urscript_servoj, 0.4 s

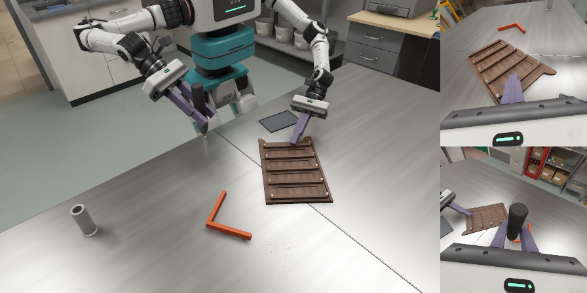R joints 109 87 -103 97 -71 48 -22, 562 -431 279, 69 34 -64, 44 -90 0, 31. L joints 58 14 -77 62 -80 34 -50, 589 -104 37, 25 -78 -57, -95 -30 0, 0. Torso joints 339. Base. Camera 1119 -747 703, -65 41 -64, 58 81 -8
servoj([1.9052, 1.5142, -1.7955, 1.6872, -1.2468, 0.8364, -0.3839]) # right
rq_move(193) # right
servoj([1.0159, 0.2514, -1.3372, 1.0862, -1.3999, 0.5922, -0.8657]) # left
rq_move(255) # left
set_torso([0.339])
set_base([0.000, 0.000, 0.0000])

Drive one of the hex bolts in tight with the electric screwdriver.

servoj([1.9479, 1.3391, -1.9001, 1.7372, -1.2318, 0.7383, -0.3282]) # right
rq_move(255) # right
servoj([1.0354, 0.2541, -1.3693, 1.0879, -1.3953, 0.5950, -0.8415]) # left
set_torso([0.331])
set_base([0.000, 0.000, 0.0001])
